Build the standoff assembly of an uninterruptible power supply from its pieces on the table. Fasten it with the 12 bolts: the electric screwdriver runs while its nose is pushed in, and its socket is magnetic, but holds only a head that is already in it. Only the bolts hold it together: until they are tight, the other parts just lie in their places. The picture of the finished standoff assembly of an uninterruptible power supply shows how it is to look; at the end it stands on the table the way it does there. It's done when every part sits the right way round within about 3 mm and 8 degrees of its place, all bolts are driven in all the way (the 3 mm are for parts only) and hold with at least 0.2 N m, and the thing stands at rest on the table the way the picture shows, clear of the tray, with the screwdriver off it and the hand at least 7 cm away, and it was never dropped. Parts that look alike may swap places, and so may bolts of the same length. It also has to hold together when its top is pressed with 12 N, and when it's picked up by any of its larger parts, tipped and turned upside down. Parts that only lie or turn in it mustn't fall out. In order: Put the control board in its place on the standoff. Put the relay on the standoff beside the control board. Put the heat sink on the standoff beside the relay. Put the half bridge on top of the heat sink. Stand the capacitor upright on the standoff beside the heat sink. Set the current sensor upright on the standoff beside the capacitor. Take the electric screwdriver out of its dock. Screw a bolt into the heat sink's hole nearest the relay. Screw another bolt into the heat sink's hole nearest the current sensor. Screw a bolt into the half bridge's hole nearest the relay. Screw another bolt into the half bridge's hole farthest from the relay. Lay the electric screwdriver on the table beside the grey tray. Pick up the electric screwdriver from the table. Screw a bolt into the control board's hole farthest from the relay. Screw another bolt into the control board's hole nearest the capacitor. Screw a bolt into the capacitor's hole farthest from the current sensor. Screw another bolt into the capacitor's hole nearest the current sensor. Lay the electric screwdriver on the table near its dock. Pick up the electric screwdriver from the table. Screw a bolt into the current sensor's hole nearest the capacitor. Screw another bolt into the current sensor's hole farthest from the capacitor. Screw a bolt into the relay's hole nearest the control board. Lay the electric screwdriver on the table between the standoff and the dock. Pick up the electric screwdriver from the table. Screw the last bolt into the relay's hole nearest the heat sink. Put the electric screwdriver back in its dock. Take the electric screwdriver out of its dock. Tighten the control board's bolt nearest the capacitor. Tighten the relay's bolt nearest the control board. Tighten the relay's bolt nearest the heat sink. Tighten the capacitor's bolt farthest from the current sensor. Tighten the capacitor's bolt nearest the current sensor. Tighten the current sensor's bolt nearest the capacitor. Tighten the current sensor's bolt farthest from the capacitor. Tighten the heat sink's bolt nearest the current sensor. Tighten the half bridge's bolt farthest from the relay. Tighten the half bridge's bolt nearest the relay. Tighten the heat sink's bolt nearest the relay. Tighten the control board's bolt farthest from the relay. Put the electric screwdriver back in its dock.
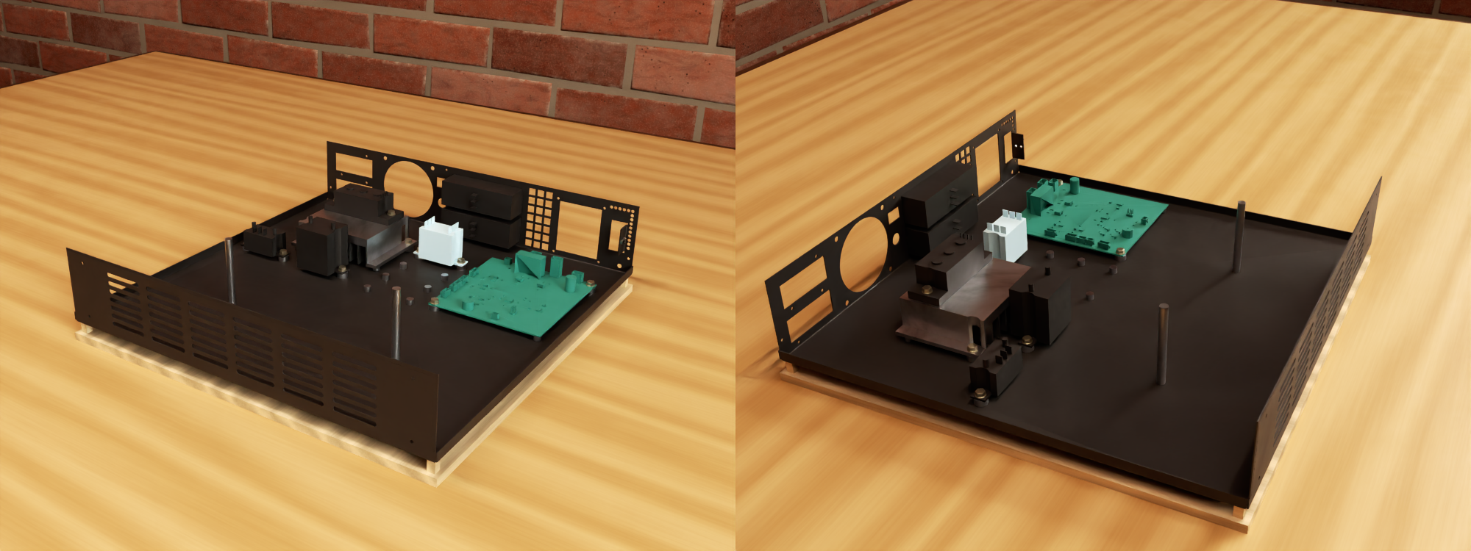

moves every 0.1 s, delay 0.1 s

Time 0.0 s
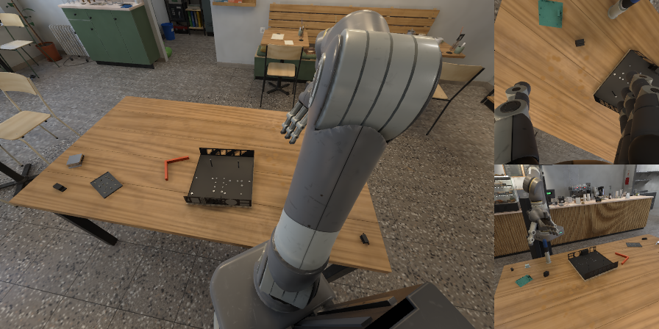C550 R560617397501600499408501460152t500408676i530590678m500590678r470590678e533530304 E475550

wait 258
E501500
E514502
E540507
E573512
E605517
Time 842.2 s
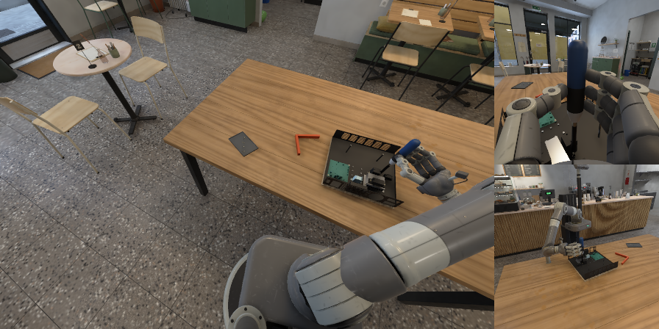C556 R657653362446485583583504555025t500474676i530522677m500523678r470523678e630589289 E512556

R500488500
R500486500e496491502
R500483500
R500481500
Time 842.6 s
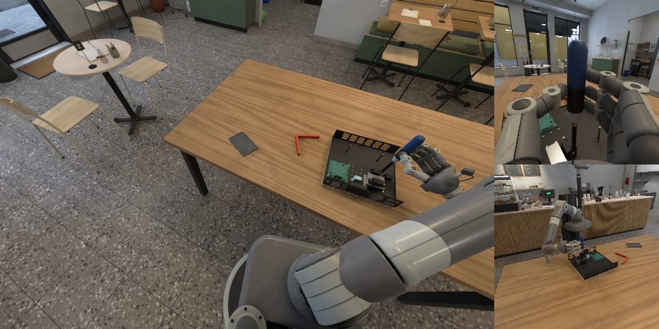C556 R657648362446485583583504555025t500474676i530522677m500523678r470523678e629585290 E512556

R500482500
R500484500
R499489500
R500493500
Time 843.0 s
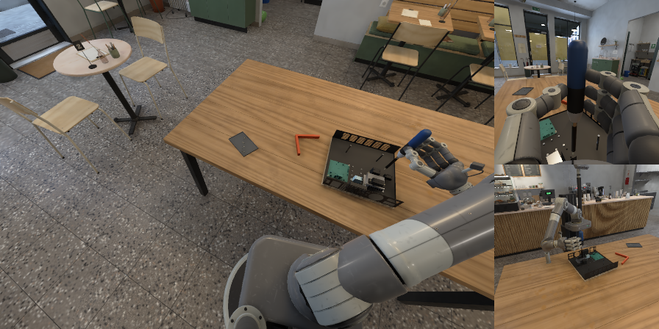C556 R657641362446485583583504555025t500474676i530522677m500523678r470523678e626580289 E512556

hold
hold
hold
hold
hold
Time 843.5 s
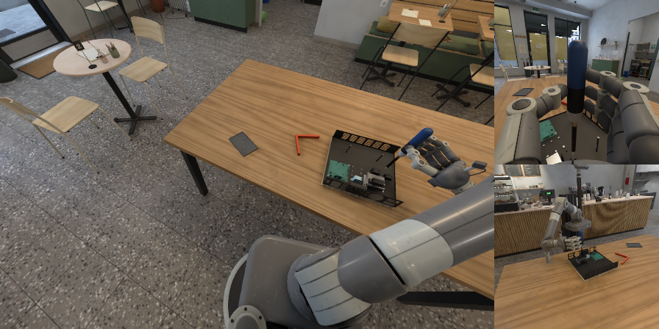C556 R657640362446485583583504555025t500474676i530522677m500523678r470523678e626579289 E512556

hold
hold
hold
hold
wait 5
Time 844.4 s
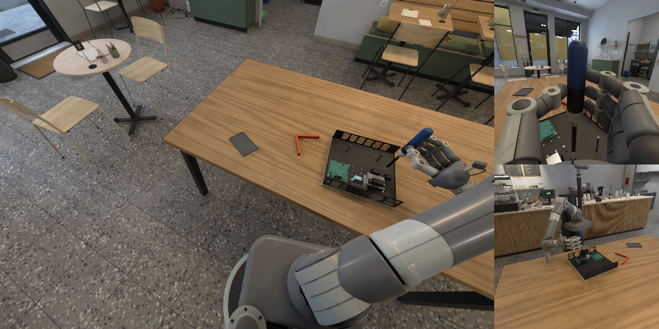C556 R657640362446485583583504555025t500474676i530522677m500523678r470523678e626579289 E512556

hold
hold
hold
hold
hold
Ri500489496
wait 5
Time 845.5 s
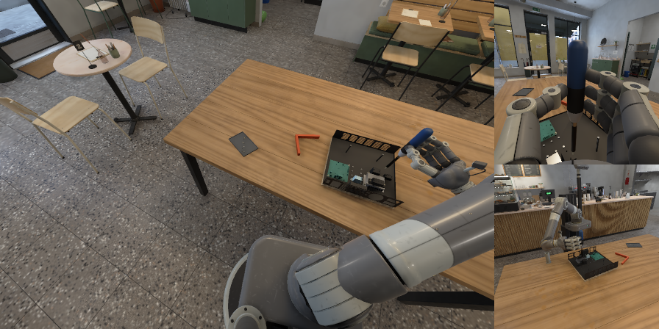C556 R657640362446485583583504555025t500474676i530522677m500523678r470523678e626579289 E512556

hold
hold
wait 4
Rm500485494
hold
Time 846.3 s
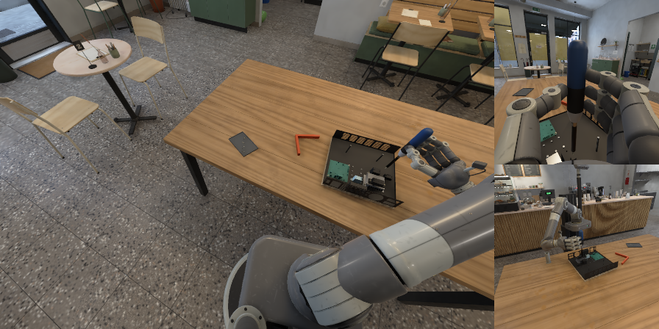C556 R657640362446485583583504555025t500474676i530522677m500523677r470523678e626579289 E512556

hold
hold
hold
hold
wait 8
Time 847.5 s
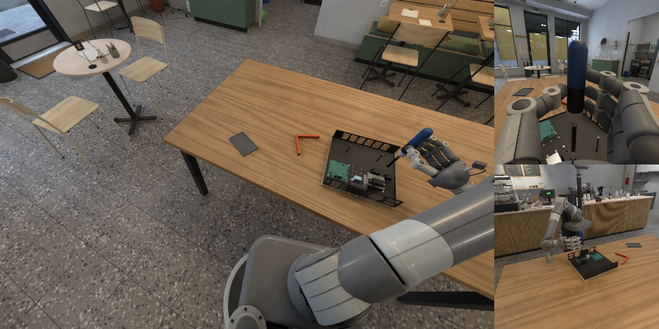C556 R657640362446485583583504555025t500474676i530522677m500523677r470523678e626579289 E512556

hold
hold
hold
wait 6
Rm500485495
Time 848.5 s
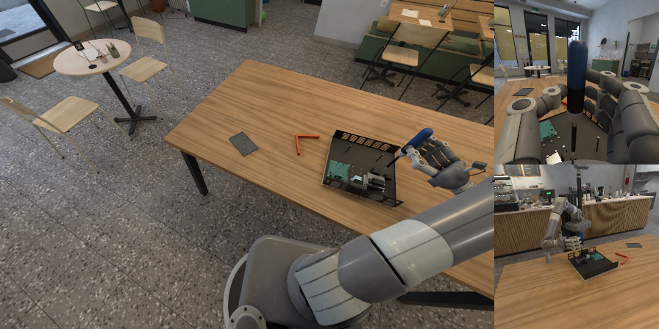C556 R657640362446485583583504555025t500474676i530522677m500523677r470523678e626579289 E512556

hold
hold
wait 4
R500498500500497500500
R501498500499493499500i500489497
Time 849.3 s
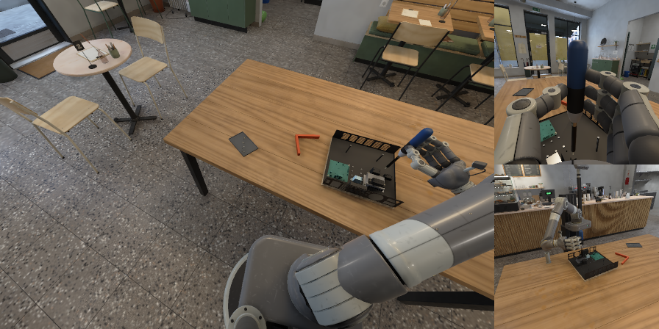C556 R657640362446485583583504556025t500474676i530522677m500523677r470523678e626579289 E512556

R503499500499490499500
R503501500500487500500
R504507499501487501500e518533487
R504513499502489501500
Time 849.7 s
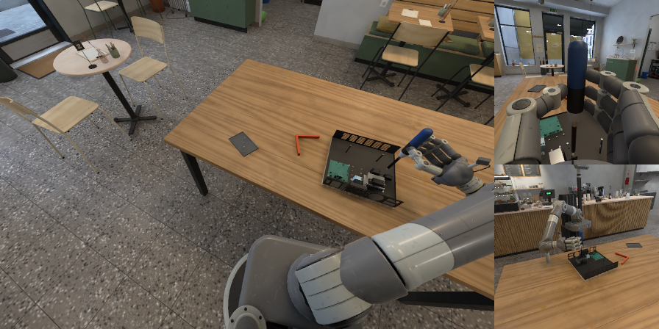C556 R658640362432486572572504569025t500474676i530522677m500523677r470523678e630586287 E512556

R503518498502494500500e513532488
R500521500501498500500
R500518499
R500515500
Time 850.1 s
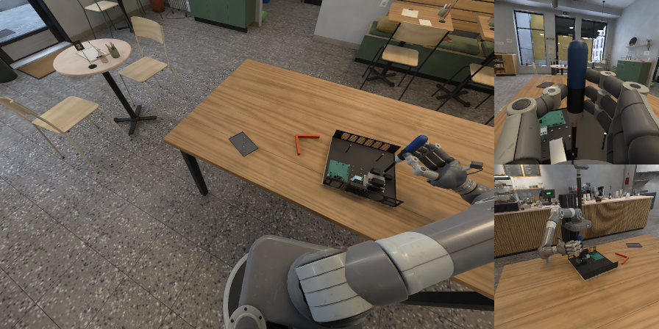C556 R659649362426484566566503575025t500474676i530522677m500523677r470523678e636602282 E512556

R499510500
R498506500
hold
hold
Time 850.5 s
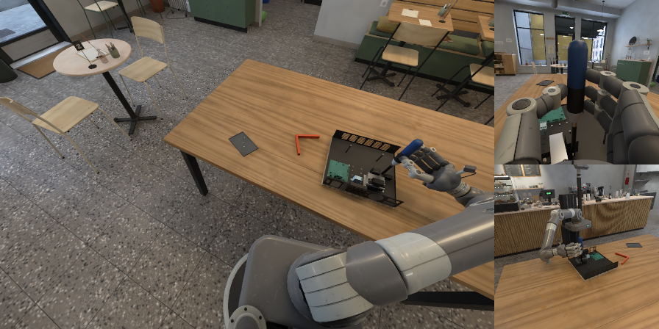C556 R658653362427484566567503575025t500474676i530522677m500523677r470523678e637604283 E512556

R500499500
Ri500488496
hold
hold
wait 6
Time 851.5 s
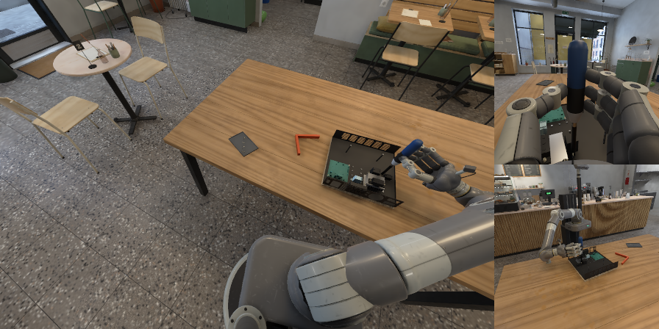C556 R658653362427485566567503575025t500474676i530522677m500523677r470523678e637604283 E512556

hold
hold
hold
hold
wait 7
